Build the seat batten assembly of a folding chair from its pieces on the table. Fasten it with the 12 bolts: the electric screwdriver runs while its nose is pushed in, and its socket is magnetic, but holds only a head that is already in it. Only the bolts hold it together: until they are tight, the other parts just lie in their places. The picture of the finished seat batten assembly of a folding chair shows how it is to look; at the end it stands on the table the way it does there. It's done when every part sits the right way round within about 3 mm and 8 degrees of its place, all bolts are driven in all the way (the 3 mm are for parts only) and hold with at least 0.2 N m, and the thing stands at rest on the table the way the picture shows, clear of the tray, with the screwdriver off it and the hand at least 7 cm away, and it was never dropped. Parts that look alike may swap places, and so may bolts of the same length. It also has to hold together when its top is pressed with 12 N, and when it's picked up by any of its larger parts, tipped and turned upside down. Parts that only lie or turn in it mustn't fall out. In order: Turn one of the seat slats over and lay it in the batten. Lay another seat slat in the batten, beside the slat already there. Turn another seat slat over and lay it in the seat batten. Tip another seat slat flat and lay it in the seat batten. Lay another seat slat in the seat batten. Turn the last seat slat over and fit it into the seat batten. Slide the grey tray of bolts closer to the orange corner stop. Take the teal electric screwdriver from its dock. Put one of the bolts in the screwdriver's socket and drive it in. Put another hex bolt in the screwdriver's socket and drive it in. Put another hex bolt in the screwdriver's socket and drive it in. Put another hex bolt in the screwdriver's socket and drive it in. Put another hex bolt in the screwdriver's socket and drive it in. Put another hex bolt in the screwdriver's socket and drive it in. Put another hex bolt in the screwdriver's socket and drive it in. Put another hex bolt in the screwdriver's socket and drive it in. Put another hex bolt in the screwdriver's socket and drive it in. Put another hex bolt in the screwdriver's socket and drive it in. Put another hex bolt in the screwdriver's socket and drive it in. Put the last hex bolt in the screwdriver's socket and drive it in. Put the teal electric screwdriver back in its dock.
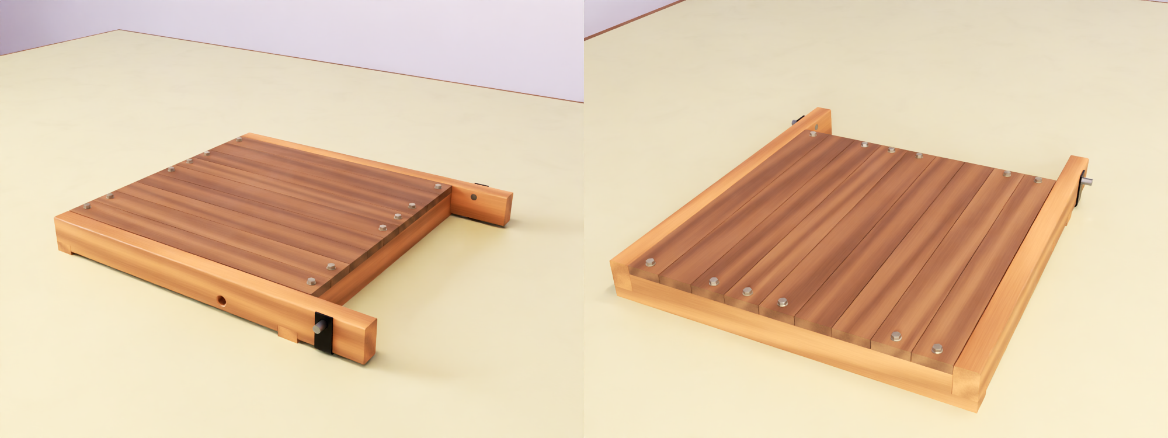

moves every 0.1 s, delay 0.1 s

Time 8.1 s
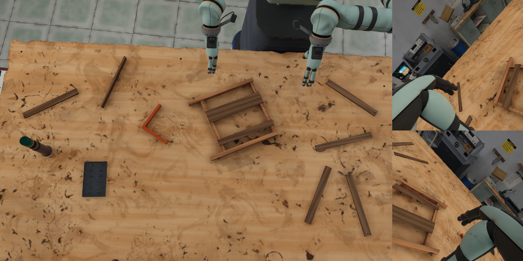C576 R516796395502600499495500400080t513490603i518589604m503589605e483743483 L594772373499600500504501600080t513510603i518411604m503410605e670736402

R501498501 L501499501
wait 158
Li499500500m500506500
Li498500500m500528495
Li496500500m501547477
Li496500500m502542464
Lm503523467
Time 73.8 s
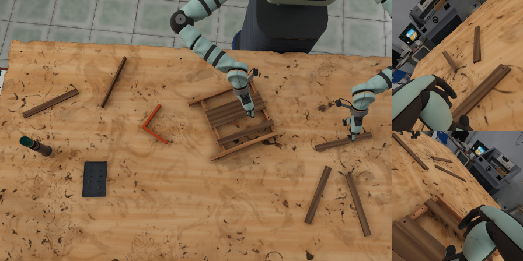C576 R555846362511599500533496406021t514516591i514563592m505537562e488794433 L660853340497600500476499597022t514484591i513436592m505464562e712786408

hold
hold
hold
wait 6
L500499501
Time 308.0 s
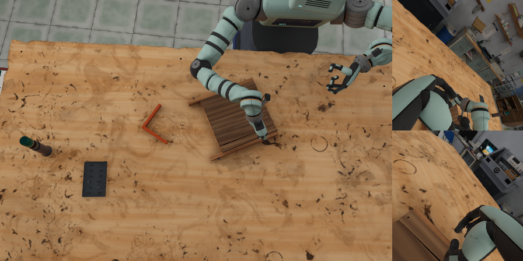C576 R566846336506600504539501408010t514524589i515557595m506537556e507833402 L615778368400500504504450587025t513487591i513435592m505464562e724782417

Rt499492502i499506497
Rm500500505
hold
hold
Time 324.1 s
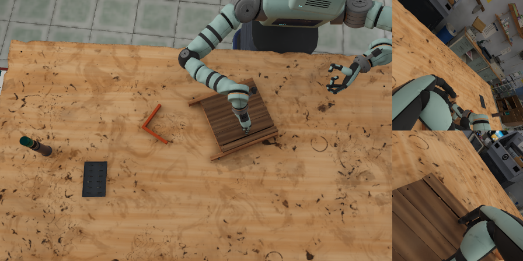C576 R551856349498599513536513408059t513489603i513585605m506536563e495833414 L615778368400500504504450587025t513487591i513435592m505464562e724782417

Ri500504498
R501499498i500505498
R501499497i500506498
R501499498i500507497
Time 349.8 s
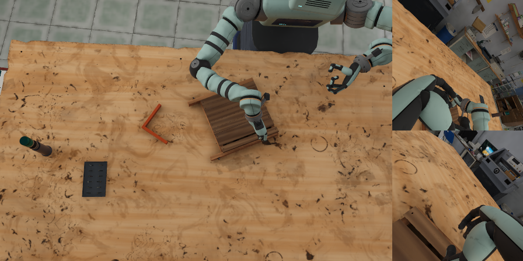C576 R566846337506600504539501408020t514516590i514563591m505537562e506833403 L615778368400500504504450587025t513487591i513435592m505464562e724782417

L498503500498502498500t500511508i500488509
L497506498497504496500t500513512i500484513
L496510497495506494500t499517510i500484508
L495514496492508492500t501512505
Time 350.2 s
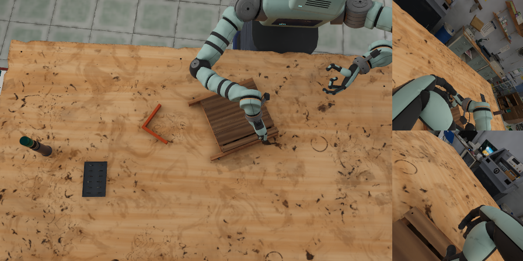C576 R566846337506600504539501408020t514516590i514563591m505537562e506833403 L614780368400505509506453588047t513500601i513417604m505464562e723784415

L495516494491510490500t500507500i500497499
L495517493491511489500t500503499
L494517493491511489500
L494517494490511489500e490507485
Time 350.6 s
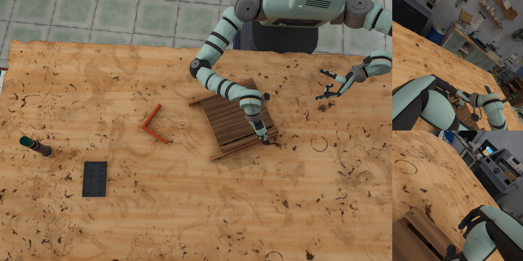C576 R566846337506600504539501408020t514516590i514563591m505537562e506833403 L612789365405522522513464592058t513510603i513414605m505464562e720788409

L493517493490511490500i500497499
L493517493491511490500
L493518494491510489500
L493518494490510489500
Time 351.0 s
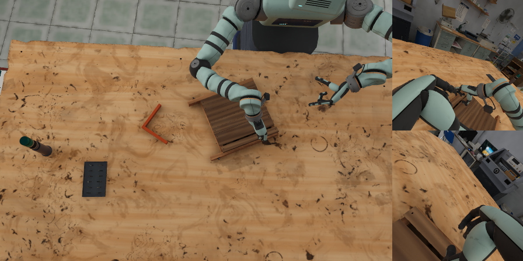C576 R566846337506600504539501408020t514516590i514563591m505537562e506833403 L609799361416543534526476593060t513511603i513412604m505464562e715791403

L493517494490511489500
L493517495490511489500
L493518495490510489500
L493518494491510489500
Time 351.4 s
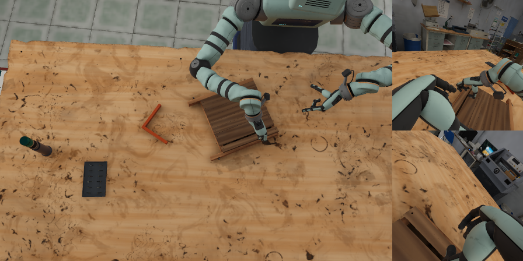C576 R566846337506600504539501408020t514516590i514563591m505537562e506833403 L606807359429559539537484591060t513511603i513412604m505464562e709793397

L494517494491511489500
L494517495490511490500
L493517496490511490500
L493517496490510489500
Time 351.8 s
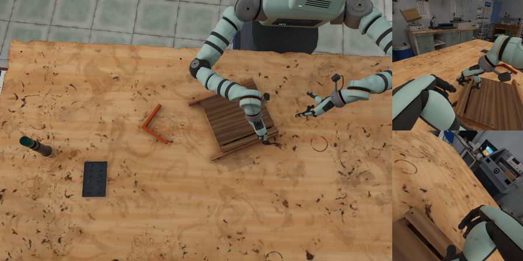C576 R566846337506600504539501408020t514516590i514563591m505537562e506833403 L604816356447575540550490586060t513511603i513412604m505464562e702796392

L494518496490510489500
L494518496490511489500
L494518495491511489500
L494518494491510489500
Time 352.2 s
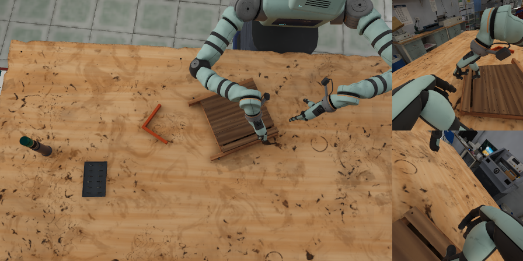C576 R566846337506600504539501408020t514516590i514563591m505537562e506833403 L602825353468588535562492578060t513511603i513412604m505464562e695797388

L494519495490510489500
L494519496490511490500
L494518496490511490500
L494518496490511489500
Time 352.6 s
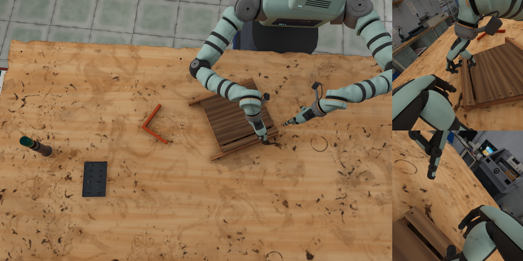C576 R565846337506600504539501408020t514516590i514563591m505537562e506833403 L599835350488596525573492567060t513511603i513412604m505464562e688799385

L493517496490510489500
L494515497491509491500e483502495
L496513498493508492500
L497509499495506494500
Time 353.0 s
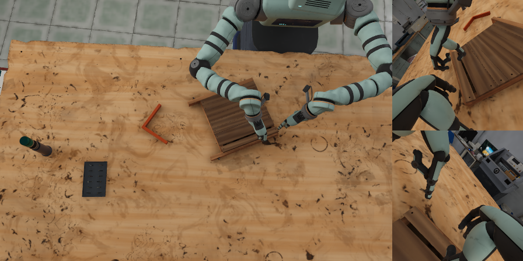C576 R565847337506600504539501408020t514516590i514563591m505537562e506833403 L597844347508599511582487556060t513511603i513412604m505464562e681800383

L498504499497503497500
L500502501498502499500
hold
L501498501
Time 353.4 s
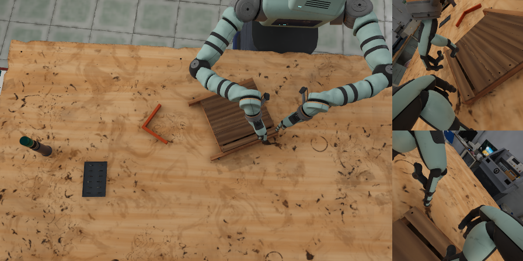C576 R565846337506600504539501408020t514516590i514563591m505537562e506833403 L596845347511599508584487553060t513511603i513412604m505464562e680801383

hold
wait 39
L500500501
L500504501
L500508501
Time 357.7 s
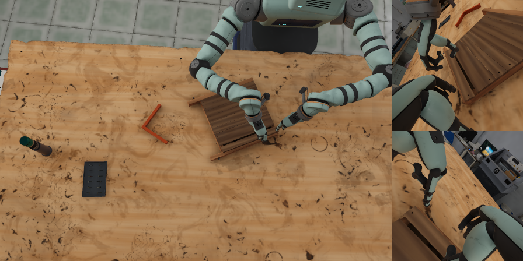C576 R565846337506600504539501408020t514516590i514563591m505537562e506833403 L596846347511599508584487553060t513511603i513412604m505464562e679801382

L500511502
L500512502
L501509502
L501505502
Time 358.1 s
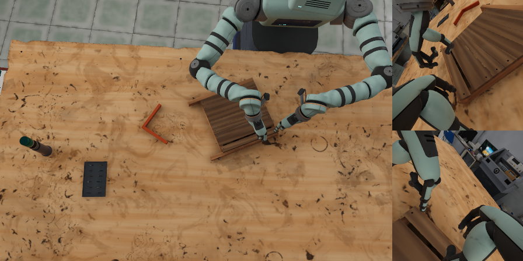C576 R565846337506600504539501408020t514516590i514563591m505537562e506833403 L596851347511599508584487553060t513511603i513412604m505464562e679804382

L500503500
L500502500
L501501500
L501501500
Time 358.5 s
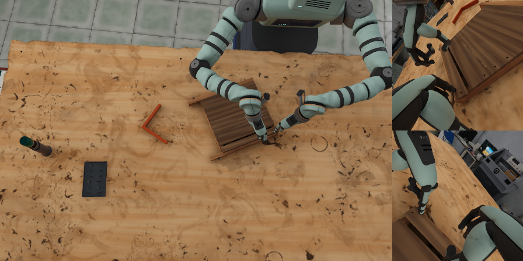C576 R565846337506600504539501408020t514516590i514563591m505537562e506833403 L596853347511599508584487553060t513511603i513412604m505464562e679805382

L501501500
hold
L501500501
Li501499500
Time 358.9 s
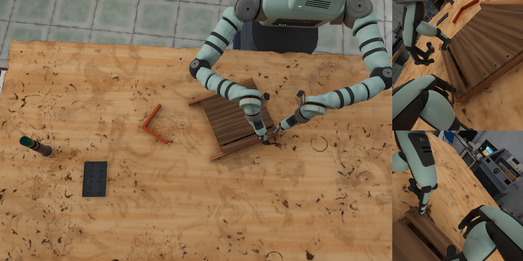C576 R565846337506600504539501408020t514516590i514563591m505537562e506833403 L596854346510599507584487553060t513511603i513411604m505464562e679806382

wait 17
Li501500500
hold
hold
hold
hold
hold
hold
hold
hold
hold
Li501501500
hold
hold
hold
hold
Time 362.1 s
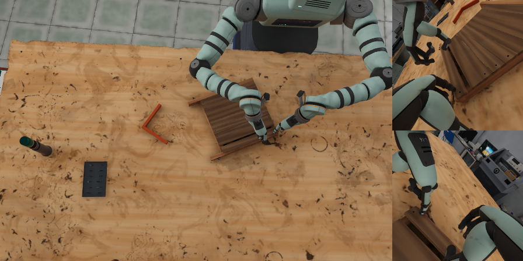C576 R565846337506600504539501408020t514516590i514563591m505537562e506833403 L596854346510599507584488553061t513511603i513410603m505464562e680806382

Li501502500
Li500504501
Li500505502
Li501507502
Li501509502
Li501510502
Li501510503
Li500510503
Li500510502
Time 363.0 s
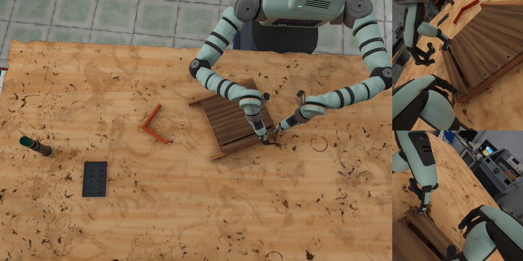C576 R565846337506600504539501408020t514516590i514563591m505537562e506833403 L596853346510599507584488553058t513511603i513417605m505464562e680806382

Li500509502
hold
R500500500t500499500i500501500 Li501507501
R498503498
R495507496499501501500t500499500
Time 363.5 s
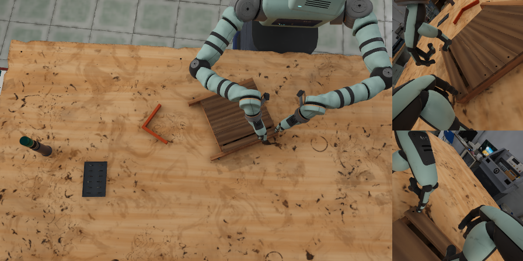C576 R565847337506600504540501408021t514516590i514563591m505537562e506834403 L596853346510599507584488553056t513511603i513420606m505464562e680806382

R491512494499502502500 Li500505501
R489516493499502503500
R490516494499502502500
R492516495499502502500 Li500504500
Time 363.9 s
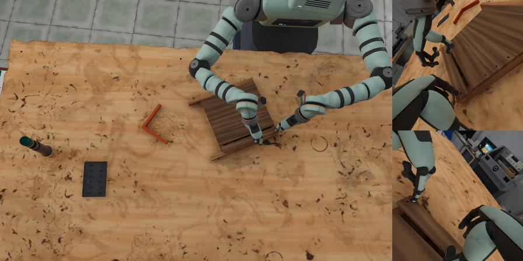C576 R561853334504600502537501407022t514515590i514563591m505537562e505837405 L596853346509599507584488553056t513511603i513420606m505464562e680806382

R495514497
R498512499499500501500 Li500503500
R500508500
R501505501
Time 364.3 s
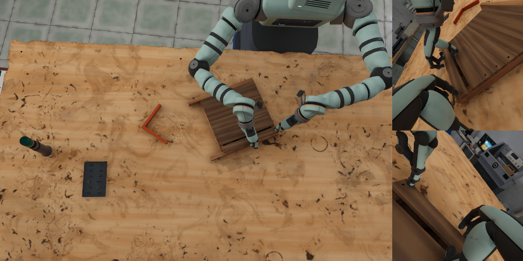C576 R559860332502600501536500407022t514515590i514563591m505537562e505840406 L596853346510599507584488553056t513511603i513420606m505464562e680806382

R501502501
R501501501 Li501504501
hold
Li501505501
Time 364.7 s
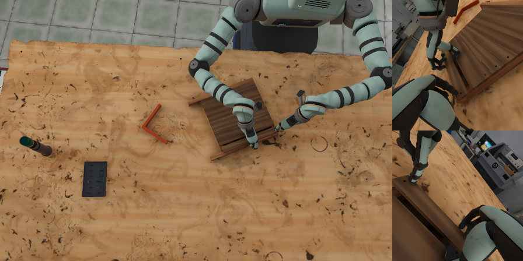C576 R559861332502600501536500407022t514515590i514563591m505537562e505841407 L596853346510599507584488553056t513511603i513420606m505464562e680806382

Rt500504500i500496501 Li500505501
hold
Rt500505500i500496501
Ri500496501
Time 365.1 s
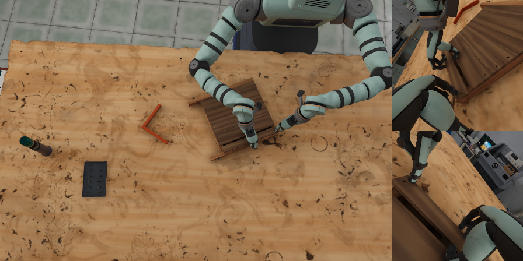C576 R559861332502600501536500407017t514518590i514561591m505537562e505841407 L596853346510599507584488553056t513511603i513420606m505464562e680806382

Ri500496501
Rt500499500i500496501
Rt500498500i500500501
Rt500502499i500497499m500500499
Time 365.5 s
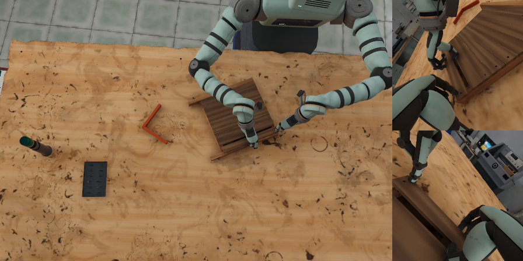C576 R559861332502600501536500407015t514520591i514558591m505537562e505841407 L596853346509599507584488553056t513511603i513420606m505464562e680806382

Rt501507498i501493498m500500497
Rt501511496i502490496 Li500504500
Rm500500497
Rt501511497i502489497m500500497
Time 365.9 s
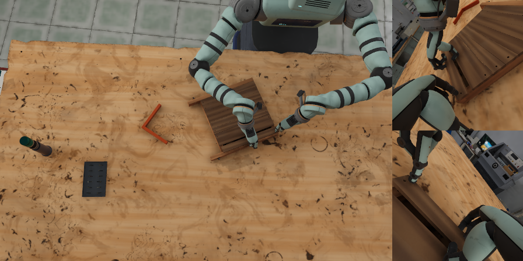C576 R559861332502600501536500407013t514521590i515557590m505537559e505841407 L596853346510599507584488553056t513511603i513420606m505464562e680806382

hold
Rm500500497 Li500504501
hold
Rm500500498 Li500505501
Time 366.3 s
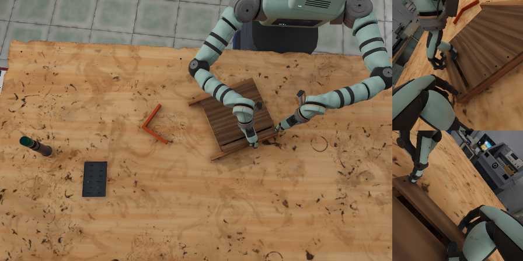C576 R559861332502600501536500407012t514522590i515557591m505537556e505841407 L596853346510599507584488553056t513511603i513420606m505464562e680806382

Ri502489495m500500498
Ri501489495 L502501501
Rm500501498 L501499501
L503494502
